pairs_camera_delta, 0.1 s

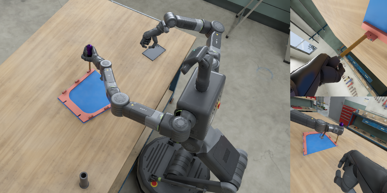R 15 -292 2005, -14 83 54, -99 -14 -4, 0, tips 17 36 106, 19 58 108, 7 44 74, -10 40 66, -21 39 60. L -392 -260 1970, -98 -19 11, -21 68 -70, 0, tips 36 -63 103, 20 -35 71, 5 -34 70, -9 -30 67, -21 -29 65. Base. Camera 1631, 12 -58 -80

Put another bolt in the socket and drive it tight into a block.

R: position x=-1 y=+0 z=+0 grip=+1 thumb thumb_x=+0 thumb_y=+0 thumb_z=+0 index index_x=+0 index_y=+0 index_z=+0 middle middle_x=+0 middle_y=+0 middle_z=+0 ring ring_x=+0 ring_y=+0 ring_z=+0 little little_x=+0 little_y=-1 little_z=+0 | L: position x=+0 y=+0 z=+1 rotation rx=-0.5 ry=+0.0 rz=+0.6 thumb thumb_x=-1 thumb_y=-2 thumb_z=-1 index index_x=+1 index_y=-9 index_z=-14 middle middle_x=+0 middle_y=-9 middle_z=-13 ring ring_x=-2 ring_y=-11 ring_z=-14 little little_x=+1 little_y=-11 little_z=-18 | base forward=+0 left=+0 turn_left=+0.0
